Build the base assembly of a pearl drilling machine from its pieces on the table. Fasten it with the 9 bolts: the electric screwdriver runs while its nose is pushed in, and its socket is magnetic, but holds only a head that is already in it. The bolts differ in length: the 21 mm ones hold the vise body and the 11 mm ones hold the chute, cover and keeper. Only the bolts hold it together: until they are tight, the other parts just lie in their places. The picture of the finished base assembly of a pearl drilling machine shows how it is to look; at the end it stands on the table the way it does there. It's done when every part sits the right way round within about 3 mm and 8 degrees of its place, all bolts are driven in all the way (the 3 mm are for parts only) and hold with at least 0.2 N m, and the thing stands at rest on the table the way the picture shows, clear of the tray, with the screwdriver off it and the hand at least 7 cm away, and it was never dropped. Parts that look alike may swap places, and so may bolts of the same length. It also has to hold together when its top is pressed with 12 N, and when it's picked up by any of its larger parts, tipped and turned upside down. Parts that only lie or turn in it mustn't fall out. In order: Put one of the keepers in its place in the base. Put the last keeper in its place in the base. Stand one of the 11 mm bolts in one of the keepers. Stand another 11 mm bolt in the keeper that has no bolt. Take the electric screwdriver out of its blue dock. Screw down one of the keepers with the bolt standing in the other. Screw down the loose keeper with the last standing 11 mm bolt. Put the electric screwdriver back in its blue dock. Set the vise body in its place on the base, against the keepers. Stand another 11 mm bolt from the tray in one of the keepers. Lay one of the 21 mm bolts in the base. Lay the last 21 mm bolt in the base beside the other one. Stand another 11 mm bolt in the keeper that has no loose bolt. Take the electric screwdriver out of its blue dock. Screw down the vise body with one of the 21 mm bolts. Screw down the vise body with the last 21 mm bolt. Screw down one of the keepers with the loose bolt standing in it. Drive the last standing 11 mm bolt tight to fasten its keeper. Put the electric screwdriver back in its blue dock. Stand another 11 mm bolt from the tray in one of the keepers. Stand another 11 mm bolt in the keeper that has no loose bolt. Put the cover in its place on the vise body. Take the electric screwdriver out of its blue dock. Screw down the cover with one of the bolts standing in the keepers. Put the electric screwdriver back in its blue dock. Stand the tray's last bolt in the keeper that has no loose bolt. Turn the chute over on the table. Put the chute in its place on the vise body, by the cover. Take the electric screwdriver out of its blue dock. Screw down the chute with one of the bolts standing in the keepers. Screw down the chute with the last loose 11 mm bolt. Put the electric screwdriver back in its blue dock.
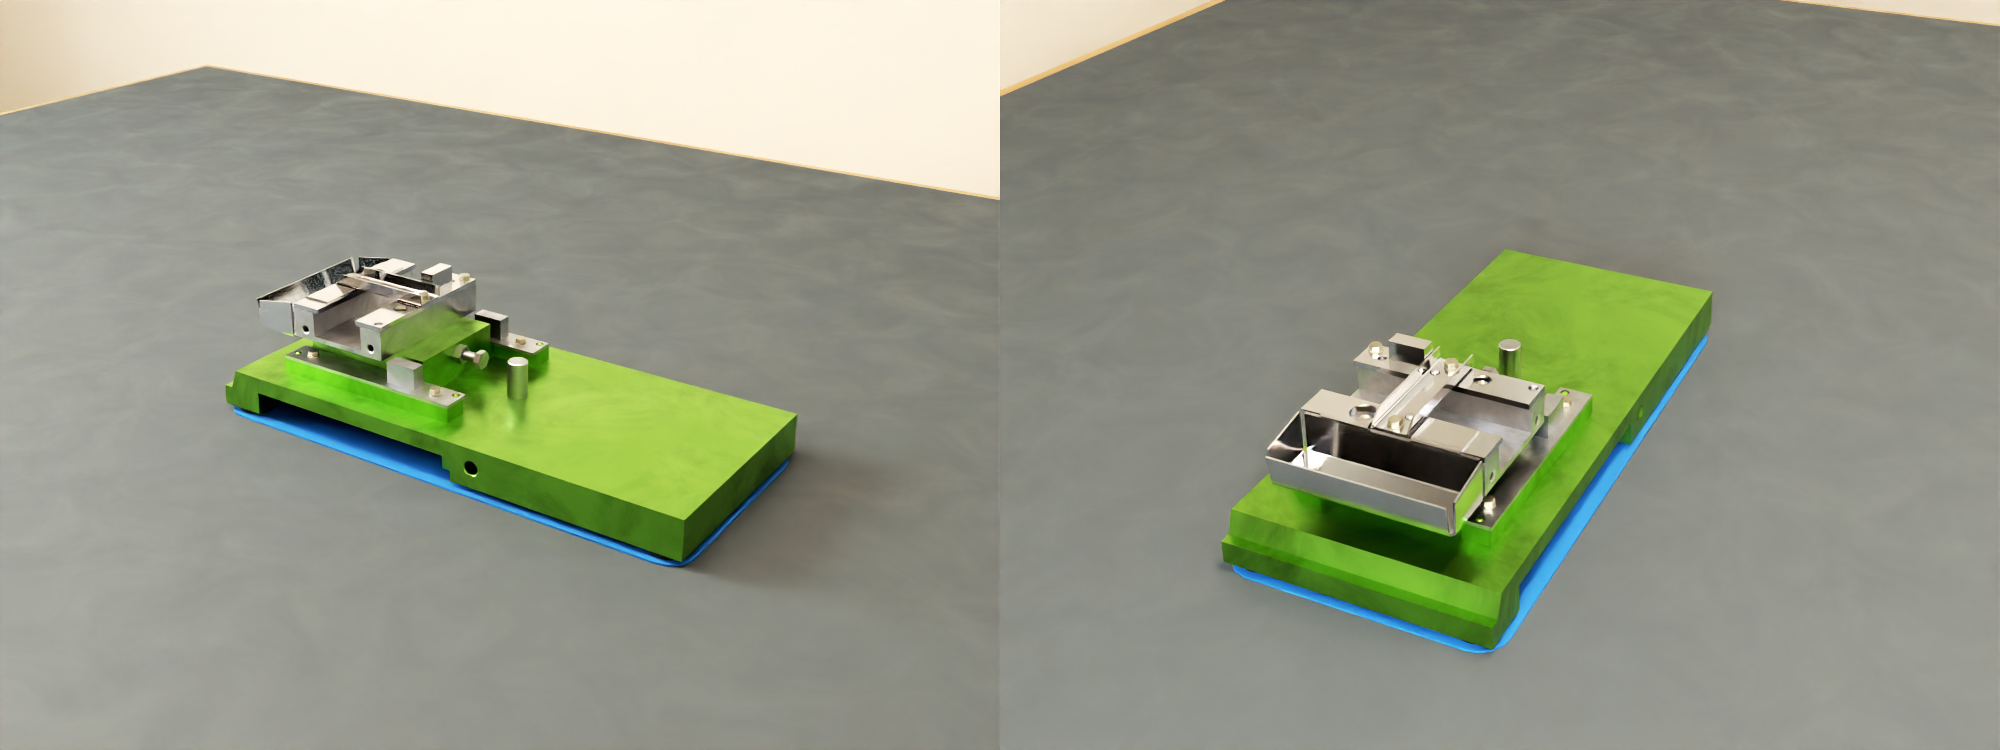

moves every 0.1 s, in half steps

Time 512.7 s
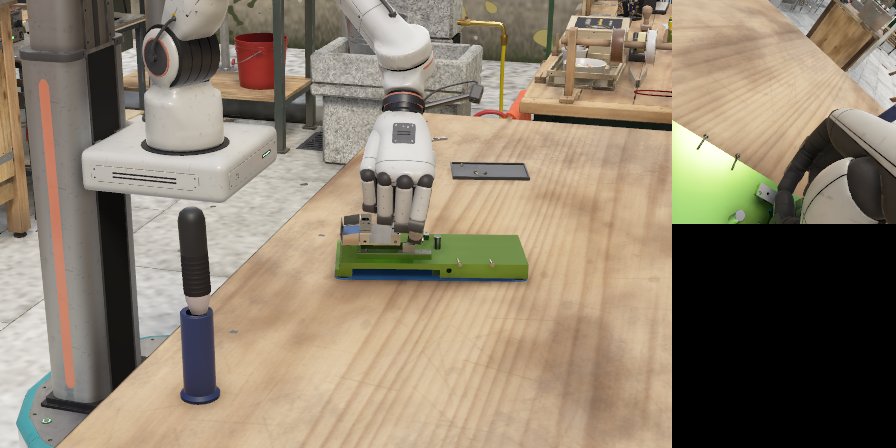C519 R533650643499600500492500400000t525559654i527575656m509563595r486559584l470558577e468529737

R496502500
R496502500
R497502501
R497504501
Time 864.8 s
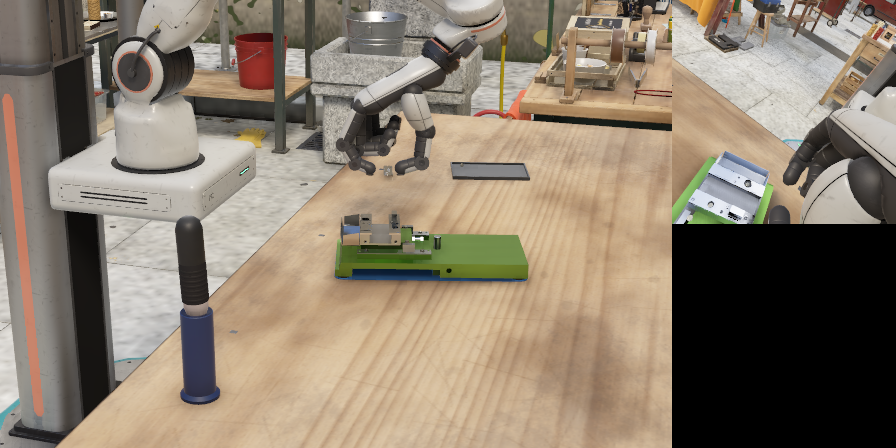C519 R523632666499598482400500508014t524542654i525592657m509562605r486557593l470555584e470531720

hold
hold
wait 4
Rt508504502i500502500m500501502r500500501
Rt538522502i502505498m499505514r499500506l500500502
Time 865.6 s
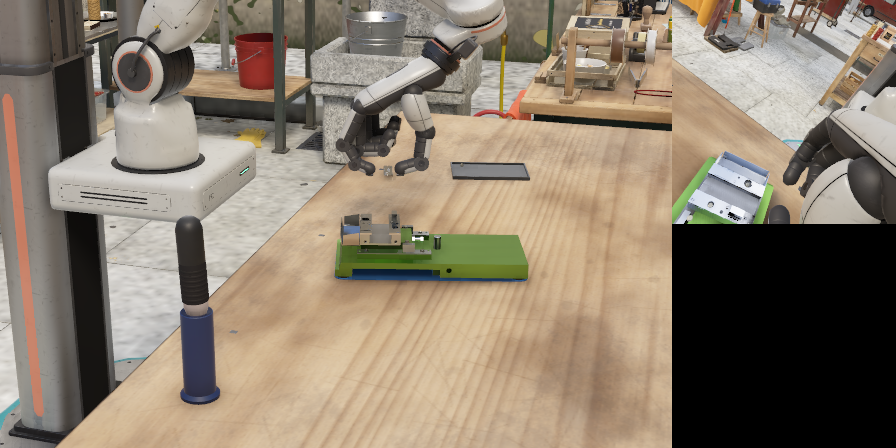C519 R523632666499598482400500508014t526542655i525593657m509562605r486557594l470555584e470531720

Rt561546491i503514496m498520534r498510526l497503513
Rt558566471i506518495m498540543r496531545l493515529
Rt523574455i505513495m499543533r496546544l488529536
R499498502t505550465i505508496m500529516r497541527l486530526
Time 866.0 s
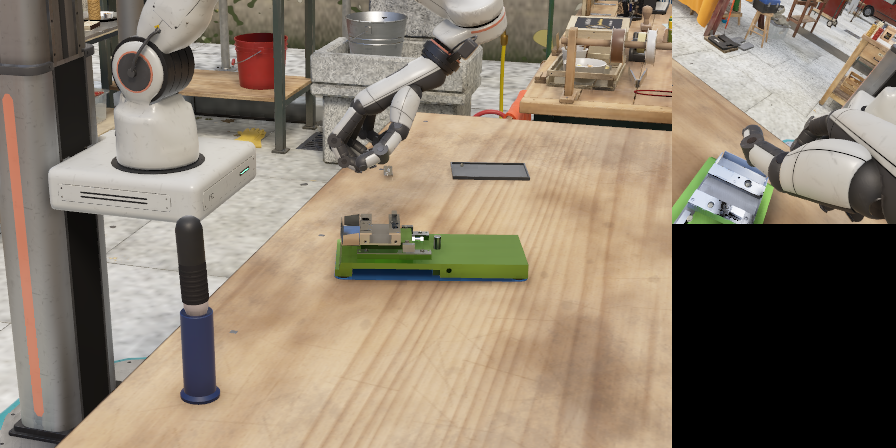C519 R523632666499598482400500508000t597611630i531610651m506599651r482585640l464570615e470531720

Rt497523482m501517506l491522512
Rt498506496m500511503r500511503l498512505
Rt499502499i500501500l499508503
Rt498501501
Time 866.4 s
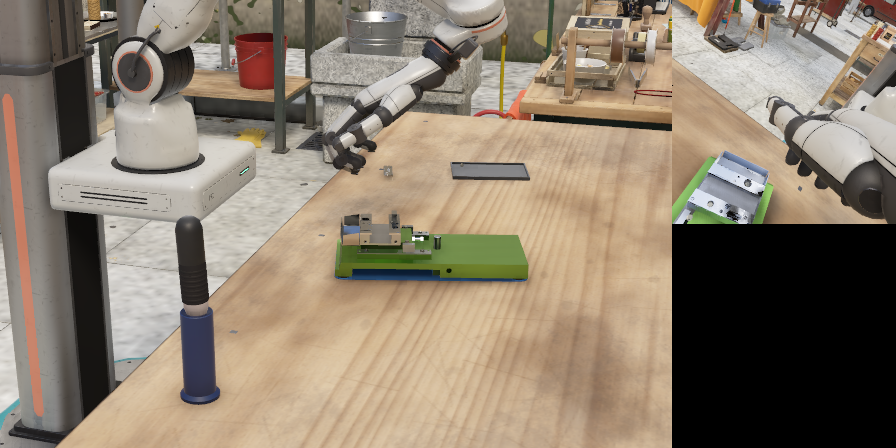C519 R523632666499598482400500508000t592636613i533614649m507618658r481611650l455594628e471531720

hold
hold
R497492497
R493468486496500494500
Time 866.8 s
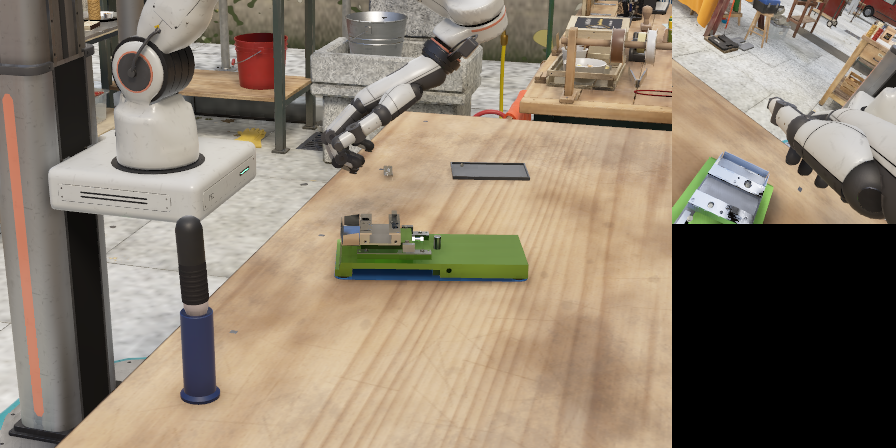C519 R523631666499598482400500508000t591636613i533614649m507619658r481611650l455597629e470531720

R488444471496498490500
R484436445496482494500
R483442421496466500500
R484454409495454507500
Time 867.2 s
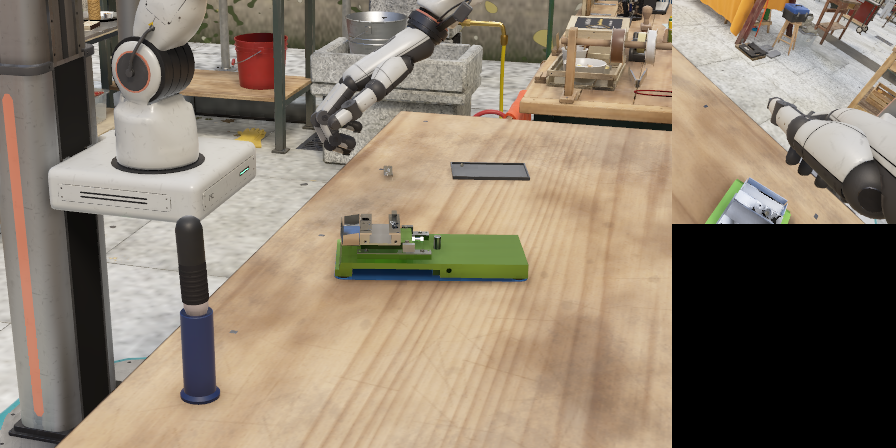C519 R520618652506598480401504490000t591636613i533614649m506619658r481611650l455597629e463527721

R484464404495448513500
R486472399496446520500
R489474398496446524500
R493476399498446532500
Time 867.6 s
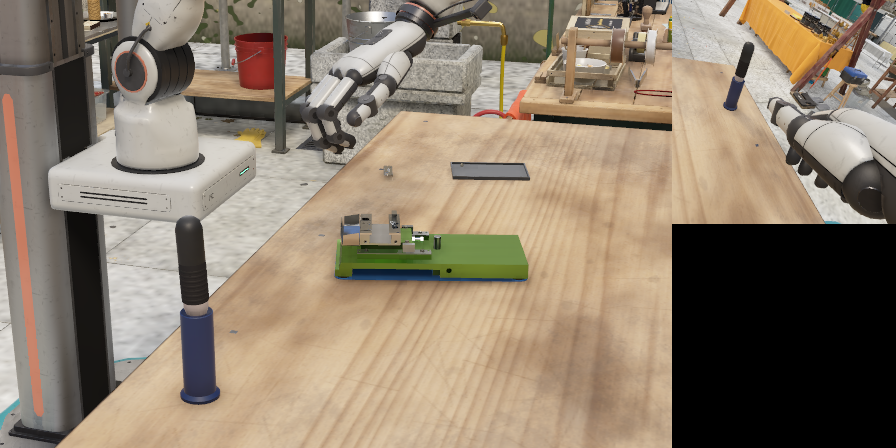C519 R517612630498598481413489451000t591636613i533614649m506619658r481611650l455597629e460526718

R494478400498446536500
R497486403497448538500
R496490407499450539500
R493494413499454543500
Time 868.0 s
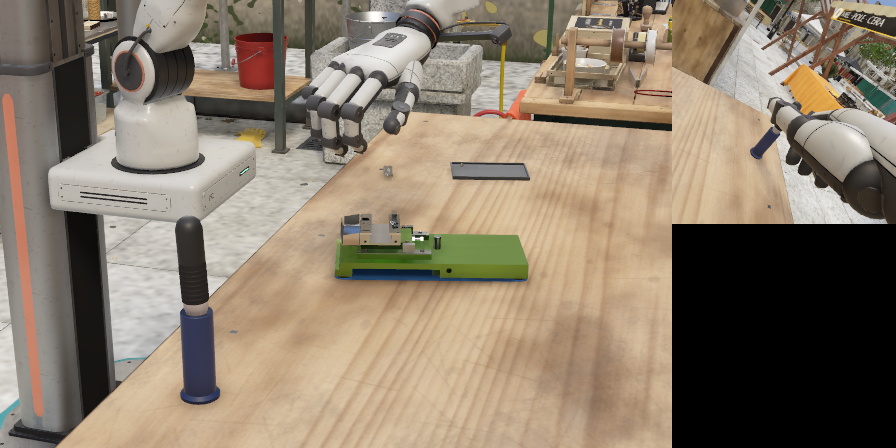C519 R515609609477595478445469422000t591636613i533614649m506619658r481611650l455597629e463529713

R492496416500456546500
R491502424502458546500
R487504427503458549500
R482508434503462549500
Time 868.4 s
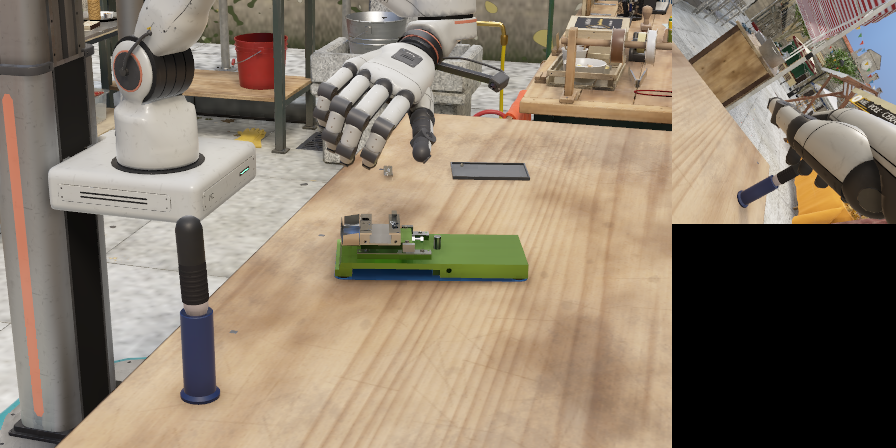C519 R511608592452583472485460410000t591636613i533614649m506619658r481611650l455597629e466534706

R476514438505464550500
R471522436508466553500
R466524436508468553500
R463528434509470556500
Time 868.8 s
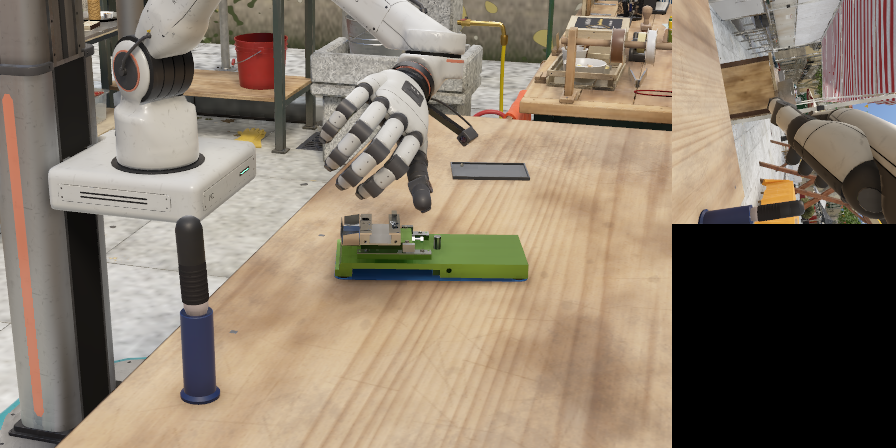C519 R503612577430561463522469408000t591636613i533614649m506619658r481611650l455597629e467539700

R456530434511472557500
R448532437512476555500
R439534438511478550500
R435530438510484543500
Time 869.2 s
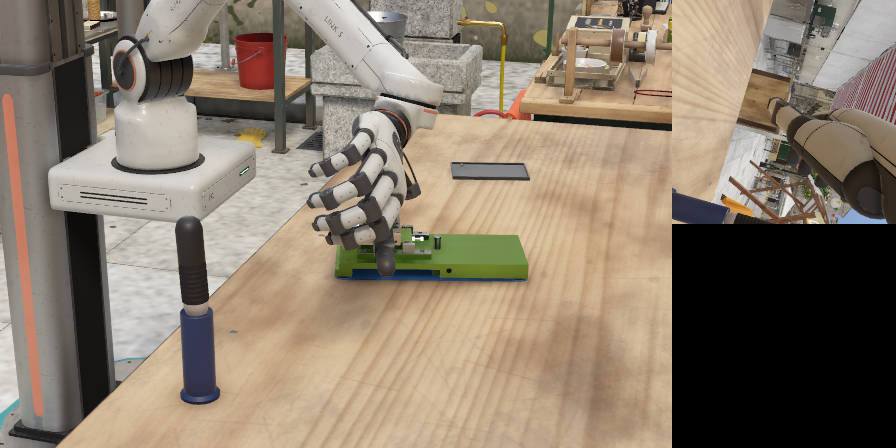C519 R491617563418534455545492411000t591636613i533614649m506619658r481611650l455597629e467544692

R435524438508490534500
R443518445503498519500
R455512462500502506500
R475506481
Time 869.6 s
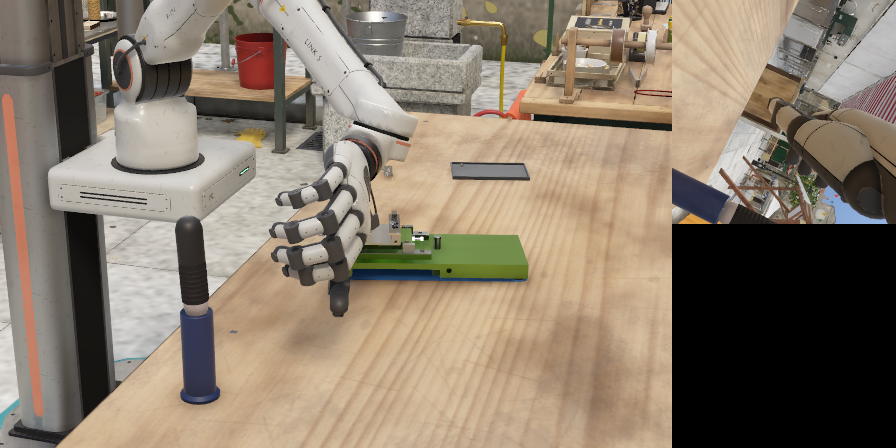C519 R480620552414525456546501411000t591636613i533614649m506619658r481611650l455597629e465549685

hold
hold
hold
hold
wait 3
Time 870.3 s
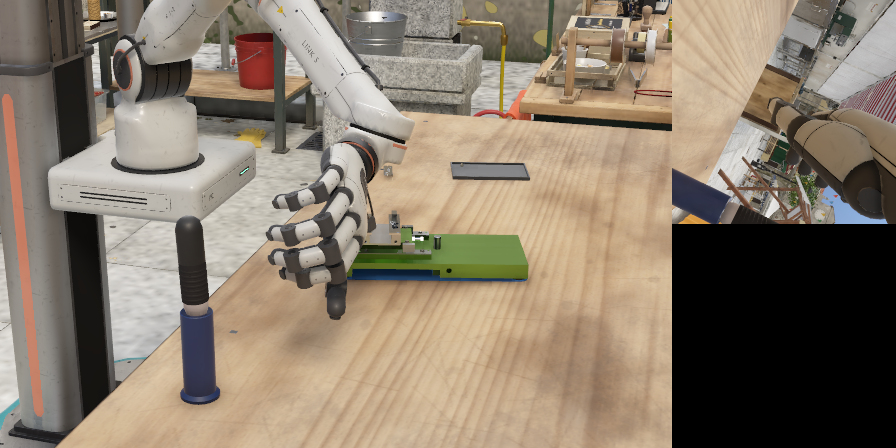C519 R480620552414525455547500411000t591636613i533614649m506619658r481611650l455597629e464550684

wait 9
R497498501
R482502492
R463508480
R452512475
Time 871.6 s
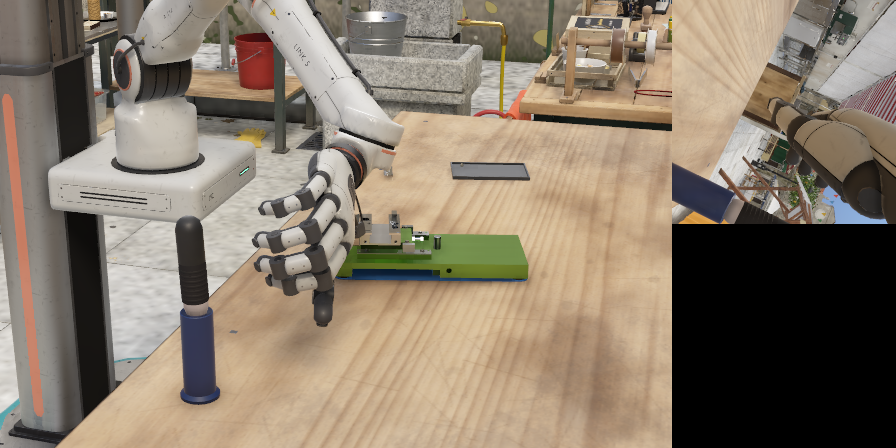C519 R474622549414525455546500411000t591636613i533614649m506619658r481611650l455597629e463550683

R452512480
R451512482
R451512484
R447514486
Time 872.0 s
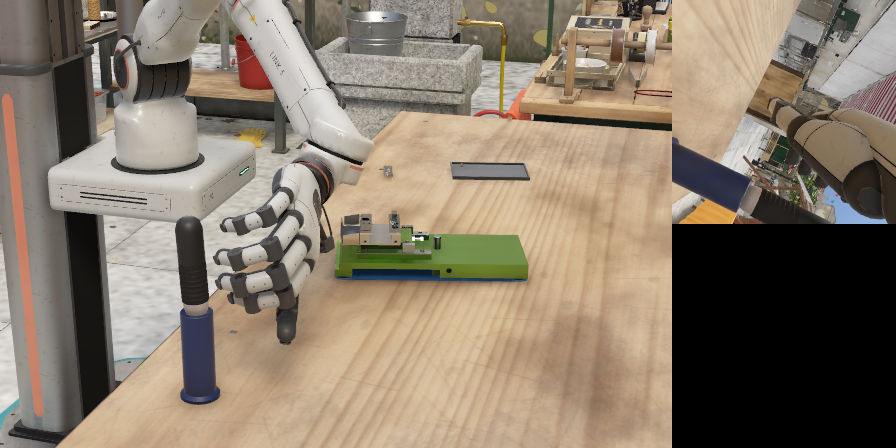C519 R464625544414525455546501411000t591636613i533614649m506619658r481611650l455597629e459550680

R446514490
R444512494
R444510498
R454504507
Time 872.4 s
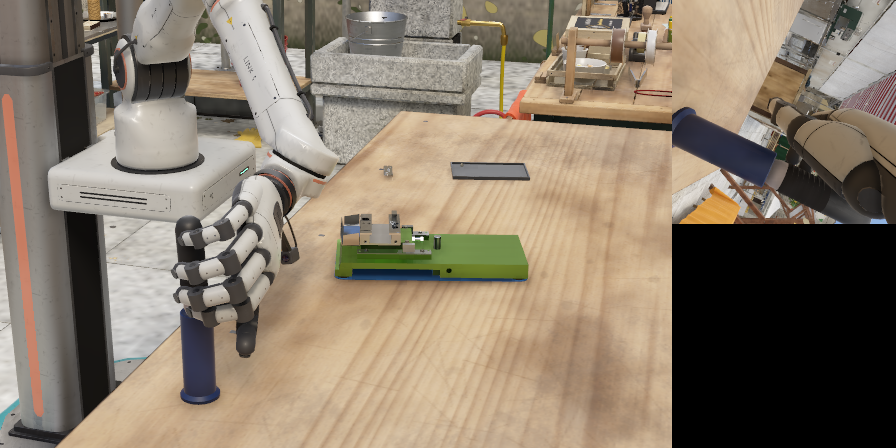C519 R452628543414525455547500412000t591636613i533614649m506619658r481611650l455597629e454549679

R461502514
R475500518
R484498517
R493498512
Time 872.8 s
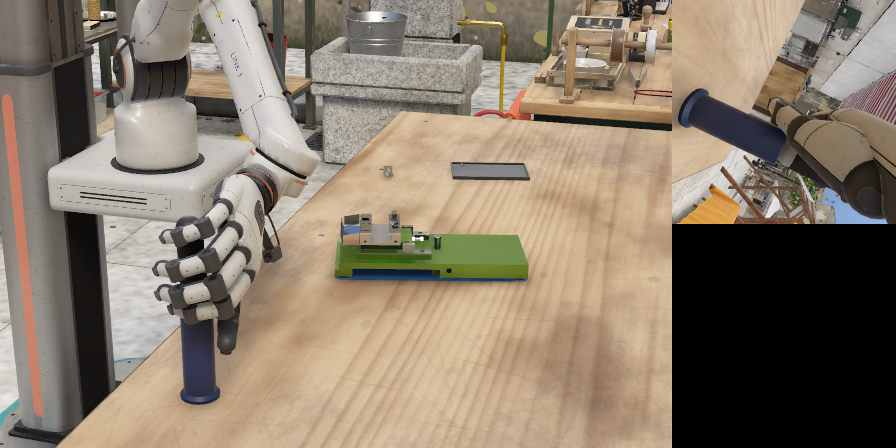C519 R448629546415525455547500412000t591636613i533614649m506619658r481611650l455597629e451545680

hold
hold
hold
hold
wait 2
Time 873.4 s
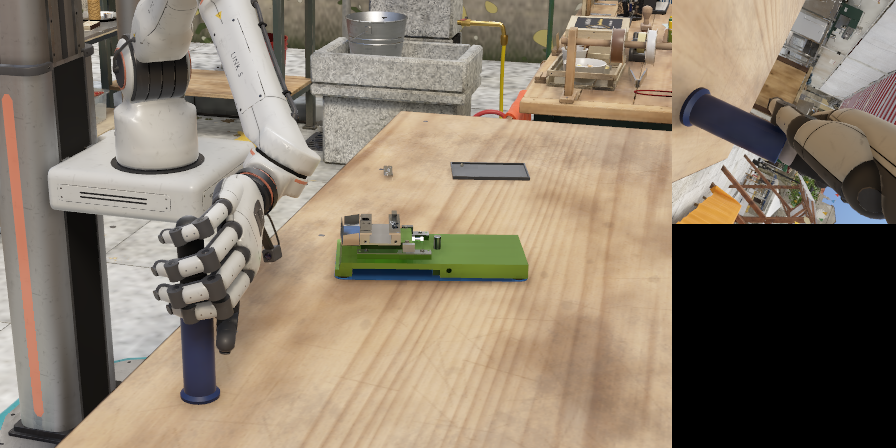C519 R448629546414525455547500411000t591636613i533614649m506619658r481611650l455597629e451545680

hold
Ri500493497m500493497r500493497l501494497
Ri499482490m500480489r501481489l502485491
Ri499482490m500480489r501481489l502485490
Ri499484488m501482487r501483487l502487489
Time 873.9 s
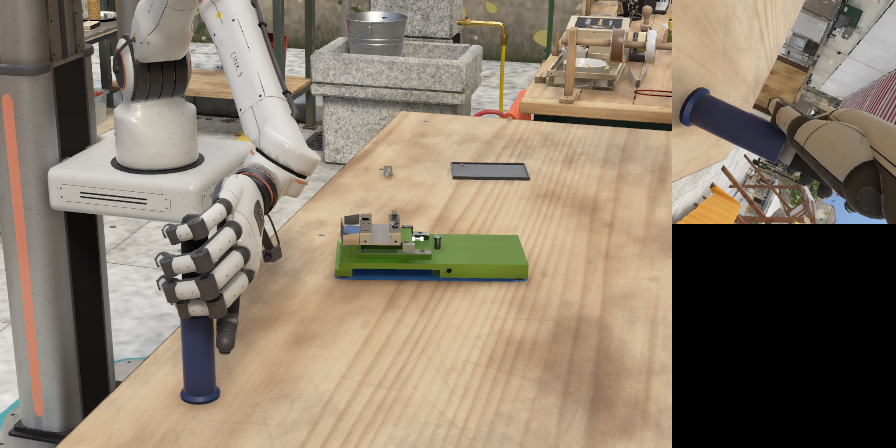C519 R448629546414525455547500411000t591636613i532598640m506601648r482594640l457584620e451545680

Ri500501501m501485486r500486486l501490488
Rm500487485r500488485l499502502
Rm500489484r500490485
Rm500491484r501491484
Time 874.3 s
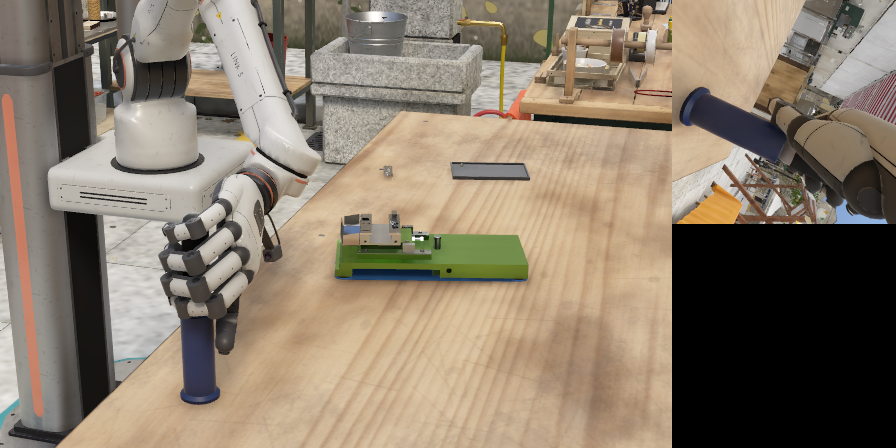C519 R447629546414525456546501411000t591636613i532599641m508583628r483576619l457582619e451545680

Ri500497498m500499499r500493488l501498498
Ri500496497m500499499r500500499l501498498
Ri500495497m500499498r500500499l501498498
Rt499500500i500495496m500498497r500499498l500497497
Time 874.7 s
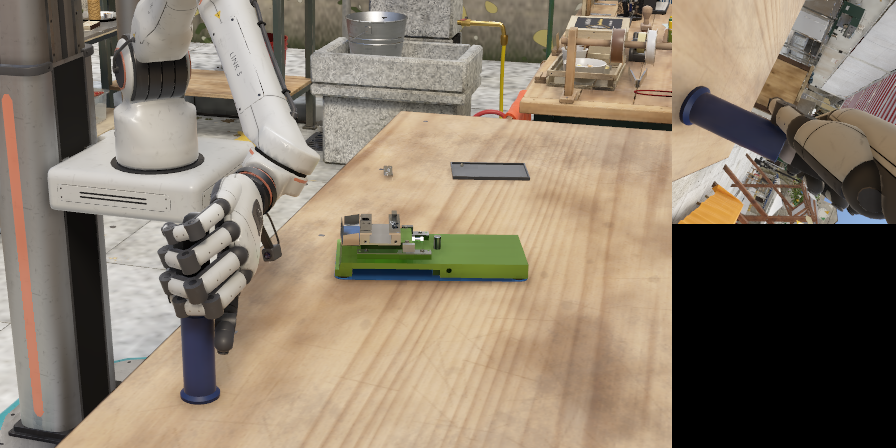C519 R447629546414526456546501411000t591636613i532595638m507580626r483572613l458580617e451545680

Rt497501499i500495496m500498496r500499498
Rt496502499i500494495m500498496r500499497l500497497
Rt494503499i500494495m500498496r500499497l500497497
Rt494502499
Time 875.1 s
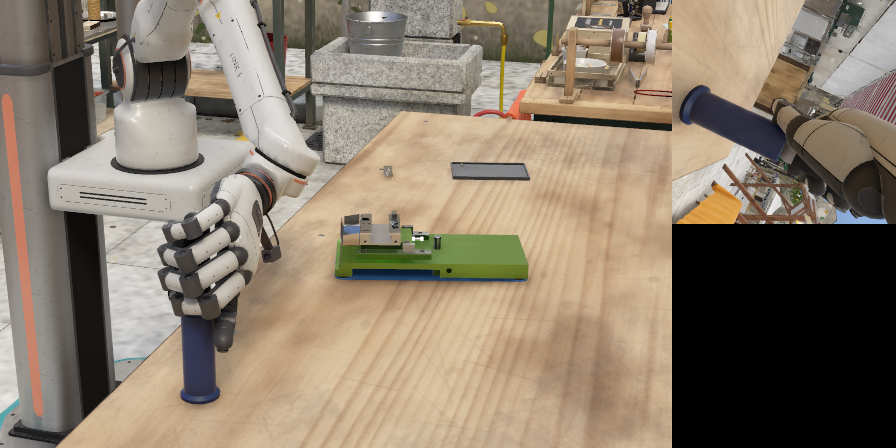C519 R447629546414525456546501411000t587638612i532591635m507577623r483570610l457577613e451546680

Rt497501500m500498497r500499497
R503498503501498498500t503498501i500497497m500498497l501499499
Rt508496502i500497497m500498497r500499497
R502500501503498499500m500498496l500499499
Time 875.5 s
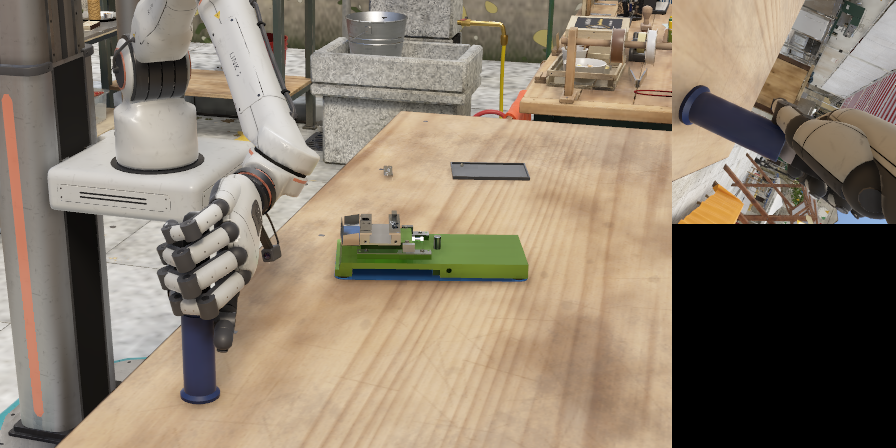C519 R447629546414526456546501411000t589637612i532588634m507575621r483568608l458575611e451546680

R502500501i499497497r500499497l500499499
R502500501503498499500i499497497m500498496
R503500503504498500500i500497497r500499497l500499499
R501500503i500497497m500498496l500499499
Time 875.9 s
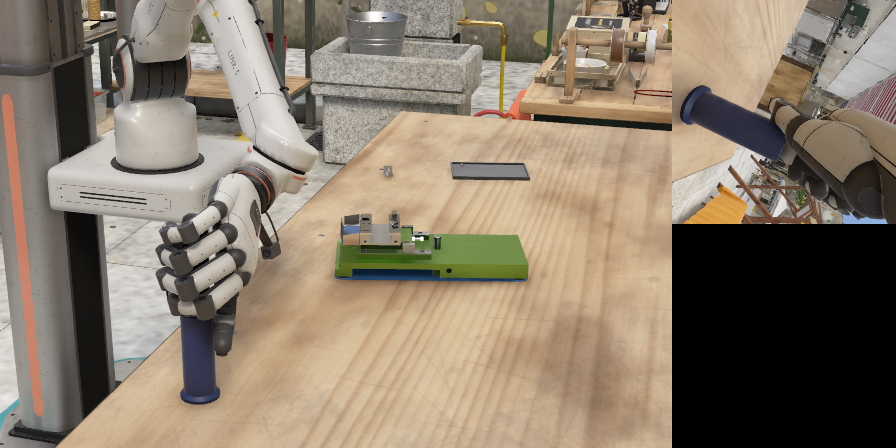C519 R446629545414527457545503411000t590637613i531586633m507572619r483566606l458574610e450546680

R501500503503498499500i500497497r500499497l500499499
R499500502503498499500i500497497m500498496l500499499
R500500500504498500500i500497497r500499497l500499499
Ri500497497m500499496
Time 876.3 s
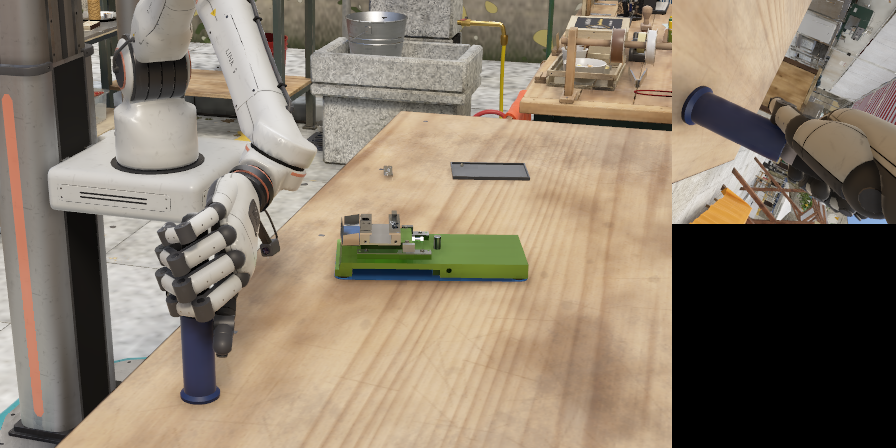C519 R446629545414529457546505411000t591636613i531583632m507570616r483564603l458573609e450545680

Ri500497497m500499496r500500497l500499499
Ri500497497m500499496r500500497
Ri500497497m500499496l501499499
Ri500497497m500499496r500500497l501499499
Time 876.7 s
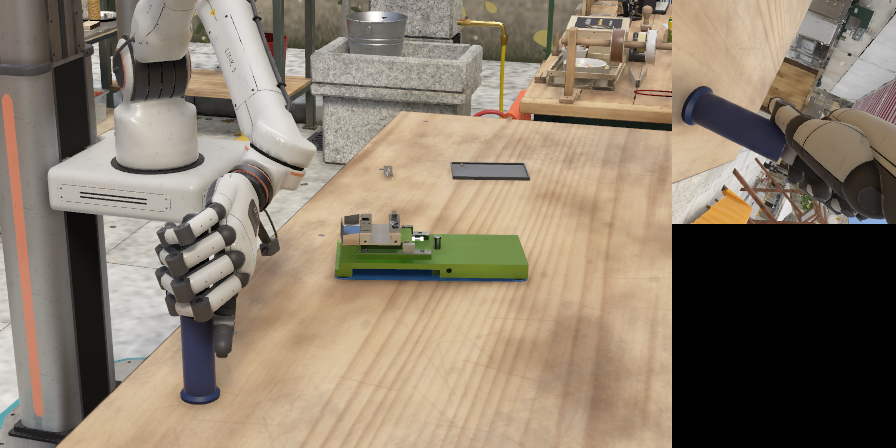C519 R446630545414529457546505411000t591636613i531581631m507568614r483563601l458572608e450545680

Rm500499496
Ri500497497m500499496r500500497l500499499
Rm500499496r500500497l500499499
Ri500497497l500499499
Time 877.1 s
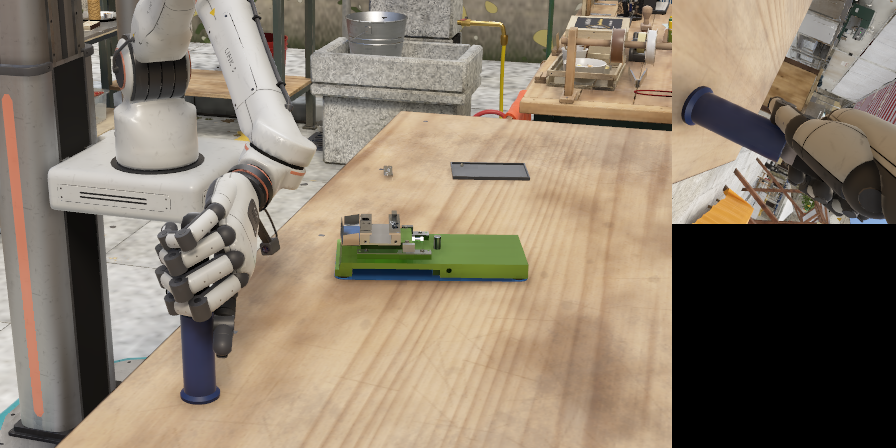C519 R446630545414530458546505411000t591636612i531579630m507567612r484562599l459571607e450545680

Ri500497497m500499496r500500497l500499499
Rl500499499
Ri500497497m500499496r500500497l500499499
Rl500499499
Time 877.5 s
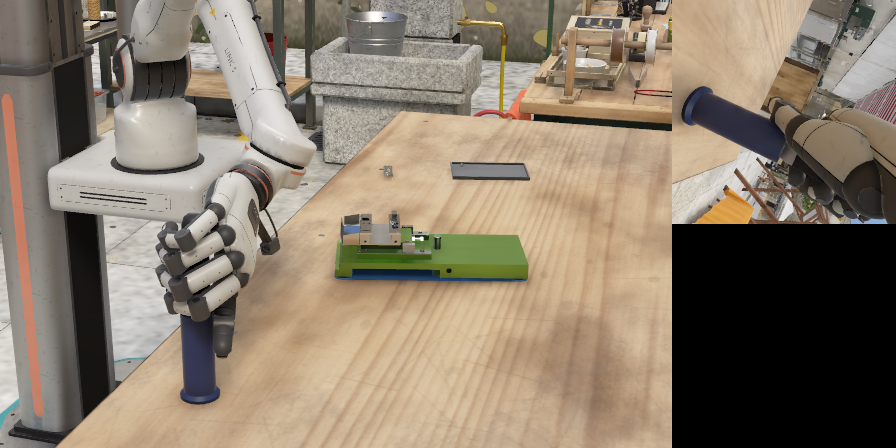C519 R446630545414530458546505411000t591636612i531577628m507565610r484561598l459570606e450545680

Ri500497497m500499496r499500497l500499499
Ri500497497l500499499
Rm500499496l500499499
R499488502i500497497r500500497l500499499
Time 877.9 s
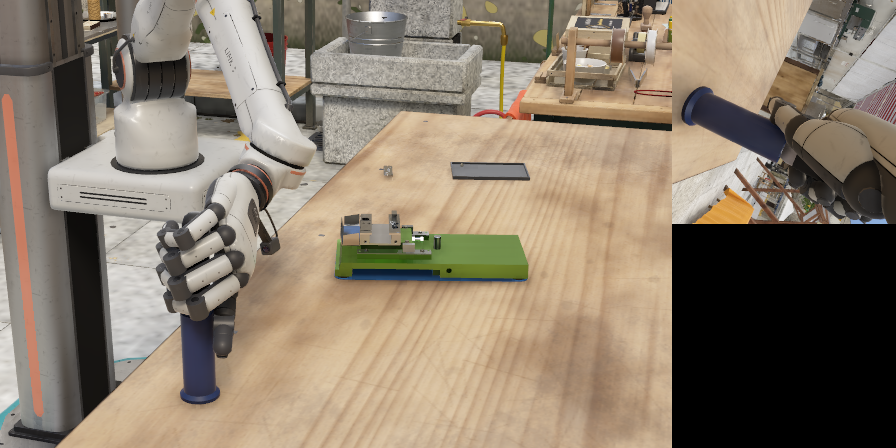C519 R446630545414530458546505411000t592636612i531574627m507563608r483560597l459569605e450545680

R497466501i500498497m500499496l500499499
R496446498i500498497l500499499
R496438498i500498497m500499496r500500497l500499499
R494444498t498501500i500498497m500500496l500499499
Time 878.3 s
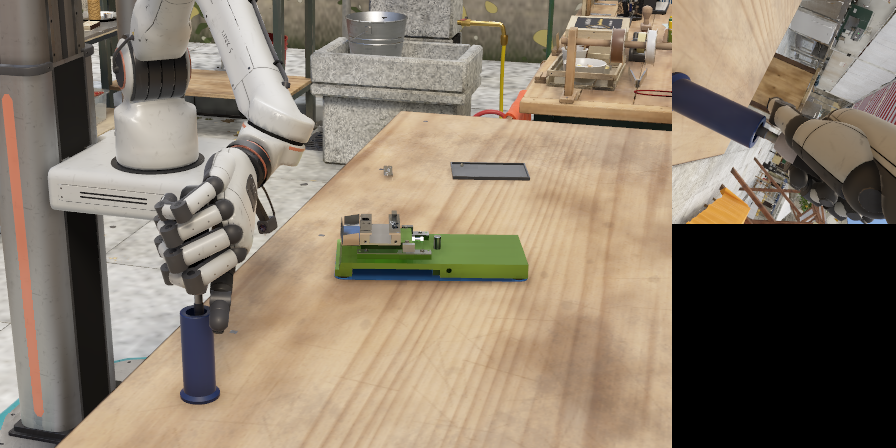C519 R446620544414529457546505411000t592635613i531571623m507561604r483559595l459568603e448542682

R498444499t493504499i500498497m500500496l500499499
R498444499t492504499i500498497m500500496r500500497l500499499
R498444499t493503499i500498497l500499499
R498444499499500497500t495502499i500498497m500500496l500499499
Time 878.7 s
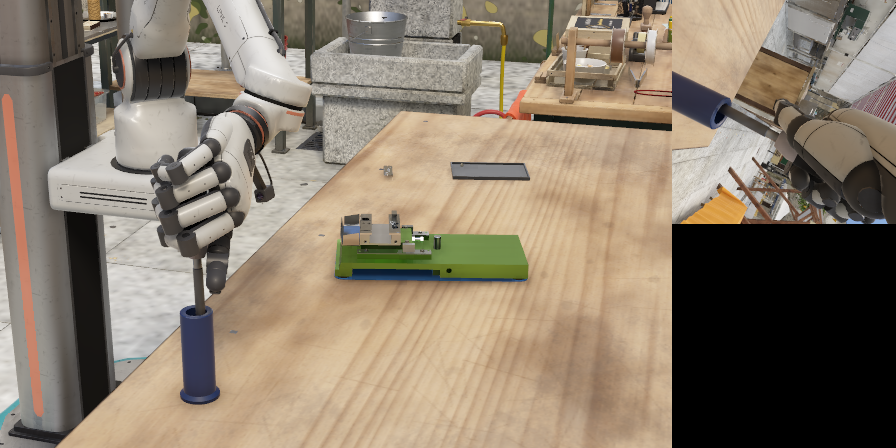C519 R445609544414528457546505412000t583640612i531569619m507560601r484558593l459567602e447539686

R498444499t495502499i500498497r500500497l500499499
R497448501i500498497m500500496l500499499
R499454502t497501499i500498497l500499499
R499466502t500499500i500498497m500500496r499500497l501499499
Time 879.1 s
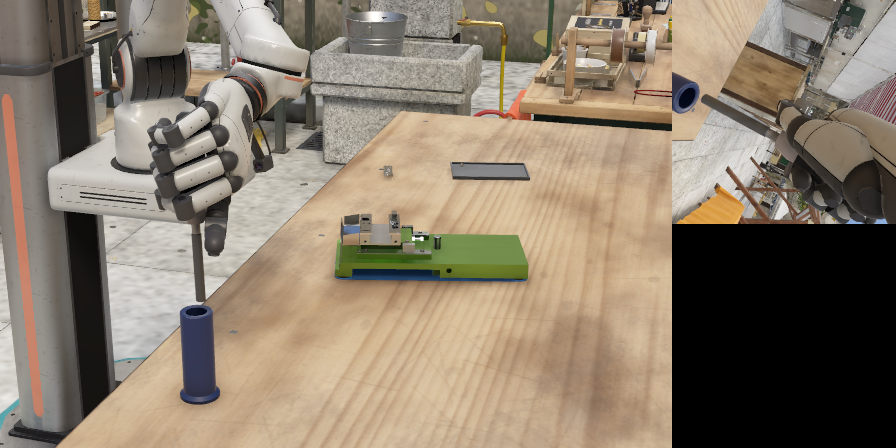C519 R445599543415529457546505412000t579641611i531566615m507559598r484557591l459565601e445536688

Rt505498501i500499497l501499499
Rt509496502i500499497m500500496l500499499
Rt511495502i500499497r500500497l500499499
Ri500499497m500500496l500499499
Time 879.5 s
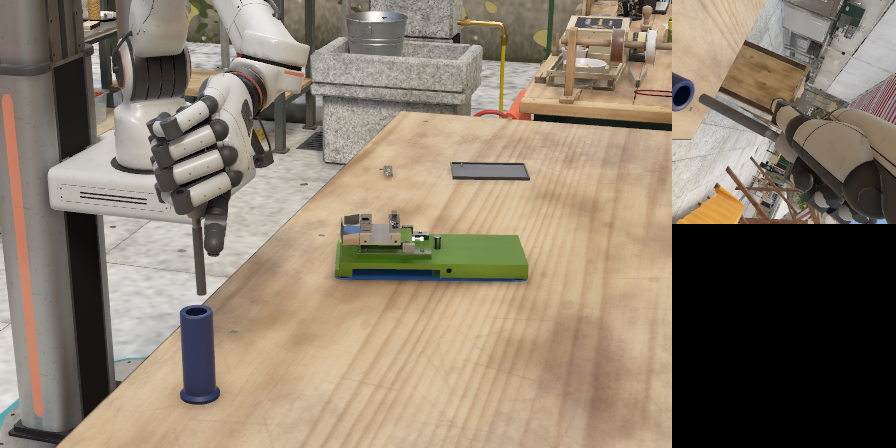C519 R445598543415529457546505412000t589637612i531565612m508558596r483556589l459564600e445535689

Ri500499497l500499499
Ri500499497m500500496r500500497l500499499
Ri500499497l500499499
Ri500499497l500500499
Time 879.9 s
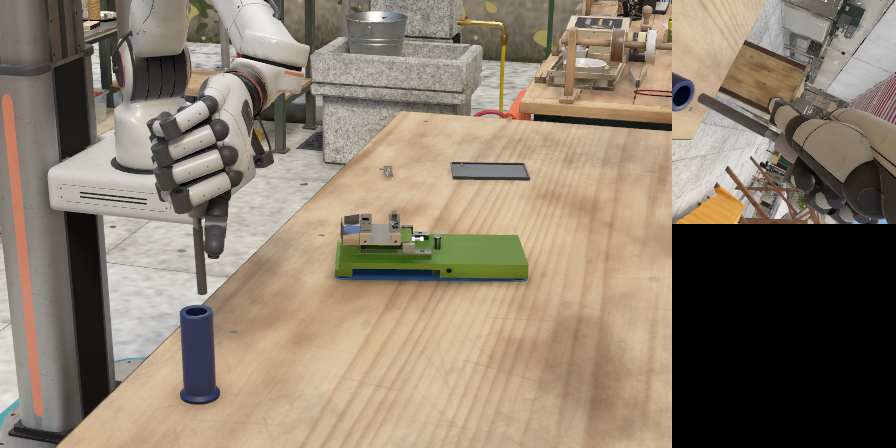C519 R445598543414528457546505412000t591636613i531563610m508556593r483555588l459563599e445535689

Ri500499497m499500496r500500497l500500499
Ri500499497l500500499
Ri500499496l500500499
Rm500500496r500500497l500500499
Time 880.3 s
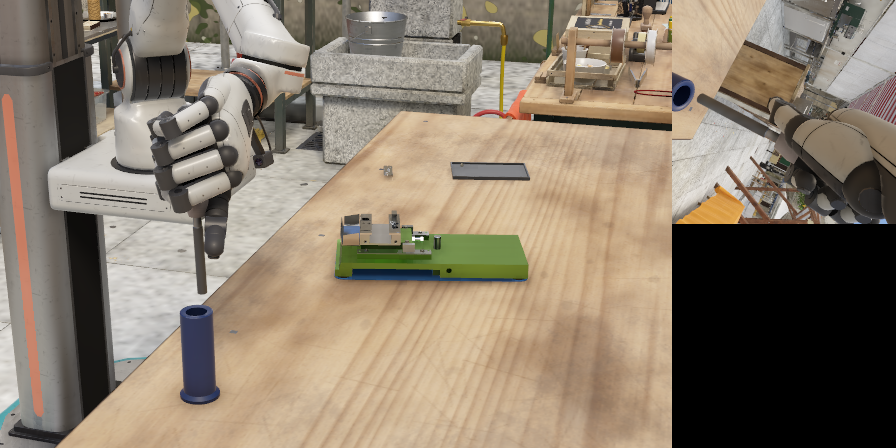C519 R445598543414528457546505412000t592636613i531561608m507555591r484554586l459563597e445535689

R500496504501500498500i500499496l500500499
Rl500500499
Rm500500496l500500499
R499496502i500499496r499501497l500500499
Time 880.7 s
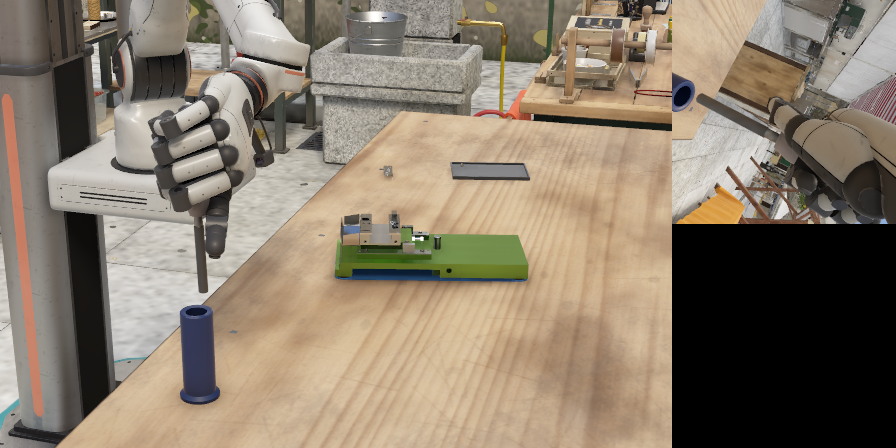C519 R445598543415529457546505412000t592636612i531560606m507554590r484553585l459563596e445535689

Rl500500499
Rm500501496l500500499
Ri500499496l500500499
Rr500501497l500500499
